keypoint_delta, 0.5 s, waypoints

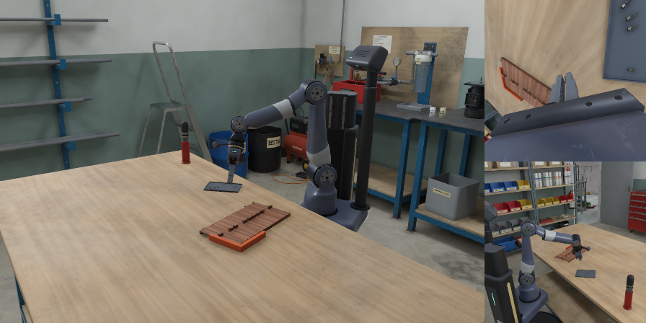R -46 585 1616, -16 89 -43, -2 43 90, 6. Base. Camera 660, 0 30 95, 100 0 0

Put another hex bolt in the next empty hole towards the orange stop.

R458508422601492498623481487
